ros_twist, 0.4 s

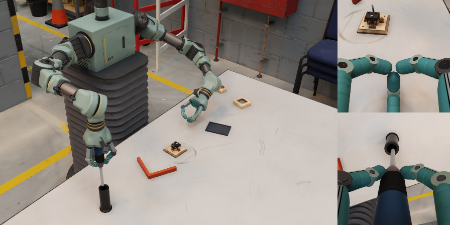R 534 -530 244, -1 0 -100, -82 -57 0, 24, tips 0 -21 145, 16 9 144, -18 10 145. L 475 87 58, 1 -88 -47, -86 -24 44, 7, tips 0 12 133, 10 -6 133, -10 -6 132. Base. Camera 1404 -1256 1204, -51 65 -56, 78 62 2

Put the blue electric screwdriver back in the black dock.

right_twist: {linear: {x: 0.003, y: 0.006, z: -0.044}, angular: {x: 0.00, y: 0.00, z: 0.00}}
right_gripper: {position: 0.009}
right_thumb: {thumb_x: 0.000, thumb_y: 0.000, thumb_z: 0.000}
right_index: {index_x: 0.000, index_y: 0.000, index_z: 0.000}
right_middle: {middle_x: 0.000, middle_y: 0.000, middle_z: 0.000}
left_twist: {linear: {x: 0.000, y: 0.000, z: 0.000}, angular: {x: 0.00, y: 0.00, z: 0.00}}
left_gripper: {position: 0.007}
left_thumb: {thumb_x: 0.000, thumb_y: 0.000, thumb_z: 0.000}
left_index: {index_x: 0.000, index_y: 0.000, index_z: 0.000}
left_middle: {middle_x: 0.000, middle_y: 0.000, middle_z: 0.000}
cmd_vel: {linear: {x: 0.000, y: 0.000}, angular: {z: 0.000}}
